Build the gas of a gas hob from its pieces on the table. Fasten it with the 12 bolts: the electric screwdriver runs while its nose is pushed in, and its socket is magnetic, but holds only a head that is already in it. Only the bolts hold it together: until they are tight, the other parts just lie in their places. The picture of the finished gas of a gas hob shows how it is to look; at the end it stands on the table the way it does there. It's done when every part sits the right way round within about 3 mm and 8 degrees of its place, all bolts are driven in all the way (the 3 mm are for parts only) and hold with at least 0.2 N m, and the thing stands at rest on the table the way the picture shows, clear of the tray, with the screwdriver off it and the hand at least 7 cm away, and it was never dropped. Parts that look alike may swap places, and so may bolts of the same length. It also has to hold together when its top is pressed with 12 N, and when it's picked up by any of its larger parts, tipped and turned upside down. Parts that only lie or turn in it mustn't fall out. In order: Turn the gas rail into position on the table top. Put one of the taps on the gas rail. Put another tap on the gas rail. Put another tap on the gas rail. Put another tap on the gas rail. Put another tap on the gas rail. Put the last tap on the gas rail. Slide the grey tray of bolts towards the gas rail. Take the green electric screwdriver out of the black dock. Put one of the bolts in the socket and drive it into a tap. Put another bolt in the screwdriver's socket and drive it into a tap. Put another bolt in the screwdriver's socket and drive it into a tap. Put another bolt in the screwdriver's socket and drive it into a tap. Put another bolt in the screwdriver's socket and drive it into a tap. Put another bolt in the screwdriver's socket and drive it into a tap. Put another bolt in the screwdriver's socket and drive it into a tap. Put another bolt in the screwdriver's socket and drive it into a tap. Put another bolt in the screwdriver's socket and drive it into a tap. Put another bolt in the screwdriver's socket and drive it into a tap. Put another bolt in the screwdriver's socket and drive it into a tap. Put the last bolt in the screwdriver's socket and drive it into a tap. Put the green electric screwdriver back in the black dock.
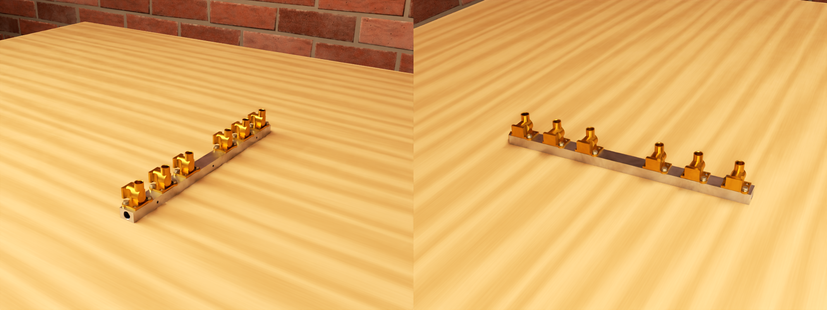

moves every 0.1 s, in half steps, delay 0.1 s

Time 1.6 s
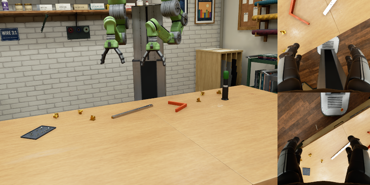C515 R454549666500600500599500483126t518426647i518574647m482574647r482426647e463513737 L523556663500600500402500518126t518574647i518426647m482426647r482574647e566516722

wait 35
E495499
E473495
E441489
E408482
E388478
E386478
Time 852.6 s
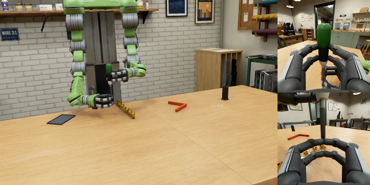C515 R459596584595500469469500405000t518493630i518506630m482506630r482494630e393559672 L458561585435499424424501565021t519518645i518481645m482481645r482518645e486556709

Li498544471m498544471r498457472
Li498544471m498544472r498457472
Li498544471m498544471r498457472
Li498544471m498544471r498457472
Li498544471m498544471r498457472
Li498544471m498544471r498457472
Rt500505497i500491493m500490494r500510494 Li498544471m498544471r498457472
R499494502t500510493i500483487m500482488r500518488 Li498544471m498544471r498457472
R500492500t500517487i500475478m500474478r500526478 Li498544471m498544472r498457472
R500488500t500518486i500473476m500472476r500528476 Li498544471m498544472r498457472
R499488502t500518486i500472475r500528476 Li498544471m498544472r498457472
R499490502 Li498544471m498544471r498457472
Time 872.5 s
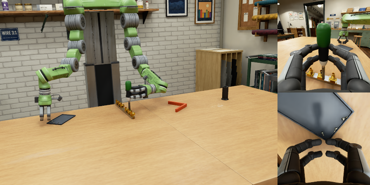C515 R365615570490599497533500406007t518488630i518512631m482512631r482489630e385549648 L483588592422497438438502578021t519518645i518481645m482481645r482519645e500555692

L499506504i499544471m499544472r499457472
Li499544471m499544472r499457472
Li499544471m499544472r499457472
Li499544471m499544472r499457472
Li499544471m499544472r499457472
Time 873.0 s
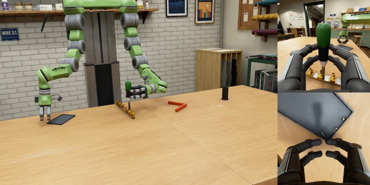C515 R365615570490599497533500406007t518488630i518512631m482512631r482489630e385549648 L483588592422497438438502578021t519518645i518481645m482481645r482519645e500555692

Li499544471m499544472r499457472
Li499544471m499544472r499457472
Li499543473m499543473r499456472
L498508506503502499500t500467482i499539477m499539477r499453468
Lt500465480i499537479m499537479r499451466
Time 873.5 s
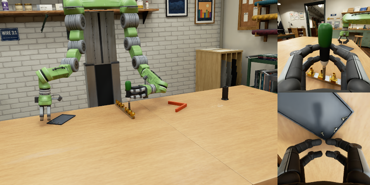C515 R365615570490599497533500406007t518488630i518512631m482512631r482489630e385549648 L483588592422498437437502578021t519521647i518484643m482483643r482521647e500555692

L498506506t500466481i499538478m499538478r499452467
Li499541475m499541475r499454469
Lt499470484i499543473m499543473r499456471
Li499544472m499543473r499456471
Li499543472m499543473r499456471
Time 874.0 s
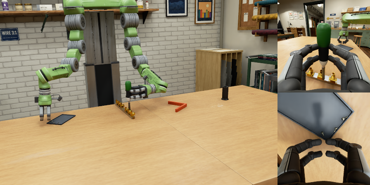C515 R365615570490599497533500406007t518488630i518512631m482512631r482489630e385549648 L483588592422498438438501578021t519518645i518481645m482481645r482519645e500555692

Li499543472m499543473r499456471
Li499543473m499543473r499456471
Li499543473m499543473r499456471
Li499543473m499543473r499456471
Li499543473m499543473r499456471
Li499543473m499543473r499456471
Li499543473m499543473r499456471
Li499543473m499543473r499456471
Li499543473m499543473r499456471
Li499543473m499543473r499456471
L500504504i499543473m499543473r499456471
L500498504i499543473m499543473r499456471
L499496508496500499500i499543473m499543473r499456471
L496498516489500496500i499543473m499543473r499456471
L493500523482500491500i499543473m499543473r499456471
L491502529477500489500i499543473m499543473r499456471
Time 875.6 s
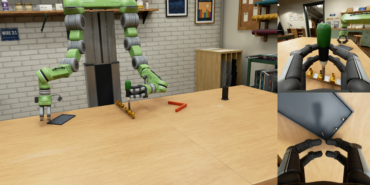C515 R365615570490599497533500406007t518488630i518512631m482512631r482489630e385549648 L483587593422497438438505578021t519518645i518481645m482481645r482519645e499555693

L489504532471500486500i499543473m499543473r499456471
L489506532469500486500i499543473m499543473r499456471
L489508528473500487500i499543473m499543473r499456471
L491506522480502492500i499543473m499543473r499456470
L496500516487502495500i499543473m499543473r499456471
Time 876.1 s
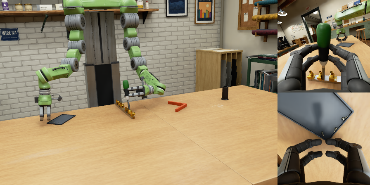C515 R365615570490599497533500406007t518488630i518512631m482512631r482489630e385549648 L480589600421490439439530574021t519518645i518481645m482481645r482519646e497558698

L501484509i499543473m499543473r499456471
L499464502i499543473m499543473r499456471
L493444497504498501500i499543473m499543474r499456471
L478438491509494506500i499543473m499543474r499456471
L463444479516490508500i499543473m499543473r499456471
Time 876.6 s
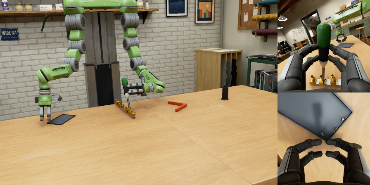C515 R365615570490599497533500406007t518488630i518512631m482512631r482489630e385549648 L479583601421489440440535572021t519519645i518481645m482481645r482519645e495559702

L452450468519488512500i499543473m499543473r499456471
L448450463521486512500i499543473m499543473r499456471
L448450463521486512500i499543473m499543473r499456471e482486514
Re501500498 L453450467521488512500i499543473m499543473r499456471
L462456472517488511500i499543473m499543473r499456471
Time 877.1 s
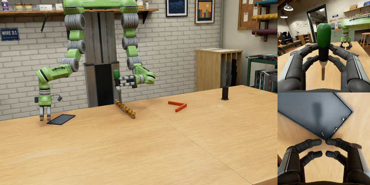C515 R365615570490599497533500406007t518488630i518512631m482512631r482489630e385548648 L467570592428494430430516570021t519518645i518481645m482481645r482519645e488557708

L468466479513490510500i499543473m499543473r499456471
L474472485510492508500i499543473m499543473r499456471
L482480491509496506500i499543473m499543473r499456471
L491488496506498502500i499543473m499543473r499456471
L496492499i499543473m499543473r499456471
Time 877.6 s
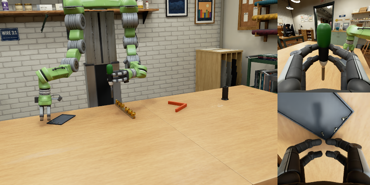C515 R365615570490599497533500406007t518488630i518512631m482512631r482489630e385549648 L459562586434498425425501566021t519518645i518481645m482481645r482519645e486556710

Li499543473m499543473r499456471
Li499543473m499543473r499456471
Li499543473m499543473r499456470
Li499543473m499543473r499456470
Li499543473m499543473r499456471
L501498503i499543473m499543473r499456471
Li499543473m499543473r499456471
Li499543473m499543473r499456471
Li499543473m499543473r499456471
Li499543473m499543473r499456471
Li499543473m499543473r499456471
Li499543473m499543473r499456471
Lt500469483i499543473m499543473r499456471
Li499543473m499543473r499456471
Li499543473m499543473r499456471
Li499543473m499543473r499456471
Li499543473m499543473r499456471
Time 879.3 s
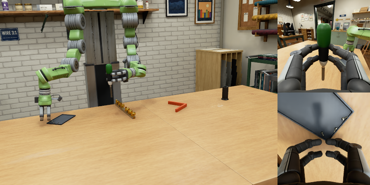C515 R365615570490599497533500406007t518488630i518512631m482512631r482489630e385549648 L458561586434499424424501566021t519518645i518481645m482481645r482519645e486556709

Li499543473m499543473r499456471
Li499543473m499543473r499456471
Li499543473m499543473r499456471
Li499543473m499543473r499456471
Li499543473m499543473r499456471
Li499543473m499543473r499456471
Li499543473m499543473r499456471
Li499543473m499543473r499456471
Li499543473m499543473r499456471
Li499543473m499543473r499456471
Li499543473m499543473r499456471
Li499543473m499543473r499456470
Li499543473m499543473r499456470
Li499543473m499543473r499456470
Li499543473m499543473r499456471
Li499543473m499543473r499456471
Li499543473m499543473r499456471
Li499543473m499543473r499456470
Li499543473m499543473r499456470
Li499543473m499543473r499456470
Li499543473m499543473r499456471
Li499543473m499543473r499456471
Li499543473m499543473r499456470
Li499543473m499543473r499456470
Li499543473m499543473r499456470
Li499543473m499543473r499456470
Li499543473m499543473r499456470
Li499543473m499543473r499456470
Li499543473m499543473r499456470
Li499543473m499543473r499456470
Li499543473m499543473r499456470
Li499543473m499543473r499456470
Li499543473m499543473r499456470
Li499543473m499543473r499456470
Li499543473m499543473r499456470
Li499543473m499543473r499456470
Li499543473m499543473r499456470
Li499543473m499543473r499456470
Li499543473m499543473r499456470
Li499543473m499543473r499456470
Li499543473m499543473r499456470
Li499543473m499543473r499456470
Li499543473m499543473r499456470
Li499543473m499543473r499456470
Li499543473m499543473r499456470
Li499543473m499543473r499456470
Li499543473m499543473r499456470
Li499543473m499543473r499456470
Li499543473m499543473r499456470
Li499543473m499543473r499456470
Li499543473m499543473r499456470
Li499543473m499543473r499456470
Li499543473m499543473r499456470
Li499543473m499543473r499456470
Li499543473m499543473r499456470
Li499543473m499543473r499456470
Li499543473m499543473r499456470
R503500503t500505500i500495500m500496500r500504500 Li499543473m499543473r499456470
R507510505m500495500r500505500 Li499543473m499543473r499456470
R509518506t500505500i500495500m500495500r500505500 Li499543473m499543473r499456470
R507518505t500504500i500495500m500495500r500505500 Li499543473m499543473r499456470
R503512503t500500499i500497499m500498499r500502499 Li499543473m499543473r499456470
R501504503t500503498i500493496m500494497r500506497 Li499543473m499543473r499456470
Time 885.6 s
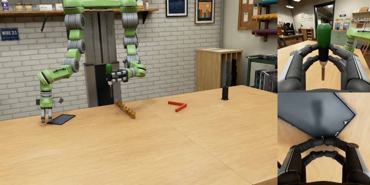C515 R366619571490599497533500406000t518494630i518507632m482507631r482493631e386550649 L458561586434499424424501566021t519518645i518481645m482481645r482519645e486556709

R502502505t500505497i500490494m500491494r500509494 Li499543473m499543473r499456470
R509500510 Li499543473m499543473r499456470
R515500512t500503499i500494497m500494497r500506497 Li499543473m499543473r499456470
R516500515i500495497m500495497r500505497 Li499543473m499543473r499456470
R512500513i500494497 Li499543473m499543473r499456470
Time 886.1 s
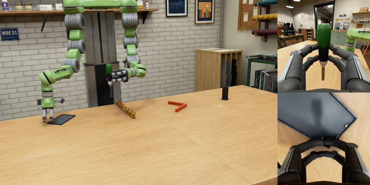C515 R368619572490599496533500406000t518495629i518506630m482506630r482494630e386550650 L458561586434499424424501566021t519518645i518481645m482481645r482519645e486556709

Ri500493496m500494497r500506497 Li499543473m499543473r499456470
R502494505t500504498i500492495m500493496r500507496 Li499543473m499543473r499456470
R498482506500504500500i500491495m500492495r500508495 Li499543473m499543473r499456470
R493472506499512497500i500492496m500493496r500507496 Li499543473m499543473r499456470
R488474508500528494500t500501499i500496497m500497497r500503497 Li499543473m499543473r499456470
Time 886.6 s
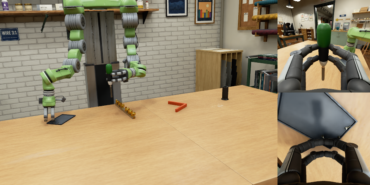C515 R369617573490599497531500405000t518495630i518506630m482506630r482494630e387551652 L458562586434499424424501566021t519518645i518481645m482481645r482519645e486556709

R485484511503536493500t500497500i500502499m500502499r500497499 Li499543473m499543473r499456470
R486490508502530494500t500494501i500506500m500506501r500494501 Li499543473m499543473r499456470
R491494505501520496500 Li499543473m499543473r499456470
R497496503m500504501r500496501 Li499543473m499543473r499456470
Li499543473m499543473r499456470
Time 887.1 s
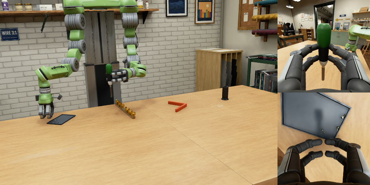C515 R366614575495600500508500400006t518489631i518511631m482511631r482489631e385548651 L458561586434499424424501566021t519518645i518481645m482481645r482519645e486556709

Li499543473m499543473r499456470
Li499543473m499543473r499456470
Li499543473m499543473r499456470
Li499543473m499543473r499456470
Li499543473m499543473r499456470
Li499543473m499543473r499456470
Li499543473m499543473r499456470
Li499543473m499543473r499456470
Li499543473m499543473r499456470
Li499543473m499543473r499456470
Li499543473m499543473r499456470
Li499543473m499543473r499456470
Li499543473m499543473r499456470
Li499543473m499543473r499456470
Li499543473m499543473r499456470
Li499543473m499543473r499456470
R501498503 Li499543473m499543473r499456470
R511506504 Li499543473m499543473r499456470
R522518504 Li499543473m499543473r499456470
R522524504 Li499543473m499543473r499456470
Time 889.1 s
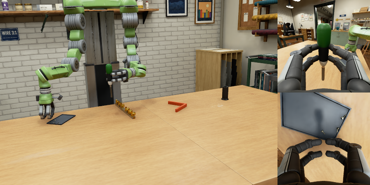C515 R367615575495600500508500400007t518489631i518512631m482512631r482488631e385549651 L458561586434499424424501566021t519518645i518481645m482481645r482519645e486556709

R514522503 Li499543473m499543473r499456470
R507522503497502501500 Li499543473m499543473r499456470
R503520503 Li499543473m499543473r499456470
R500510504 Li499543473m499543473r499456470
Rt500499502i500501501 Li499543474m499543474r499456471
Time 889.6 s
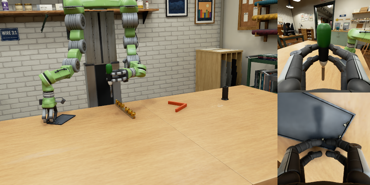C515 R370620575494600499507499400006t518489629i518511629m482512631r482488631e386550652 L458561586434498424424501566021t519518645i518481645m482481645r482519645e486556709

Rt501498502 Li499543474m499543474r499456471
Ri500501502 Li499543473m499543473r499456470
Rt501497503 Li499543473m499543473r499456470
Rt500497503 Li499543473m499543473r499456470
Ri500502503 Li499543473m499543473r499456471
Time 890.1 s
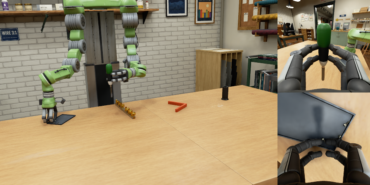C515 R370620575495600499507499400005t519489629i518511629m482512631r482488631e386550652 L458561586434499424424501566021t519518645i518481645m482481645r482518645e486556709

Rt500503502i500497502m500495500r500505500 Li499543473m499543473r499456471
Ri500496501 Li499543473m499543473r499456471
Rm500495500r500505500 Li499543473m499543473r499456471
R500510504t500503501i500496501m500495500r500505500 Li499543473m499543473r499456471
Ri500496501 Li499543473m499543473r499456471
Rt500499500i500499500m500498498r500502498 Li499543473m499543473r499456471
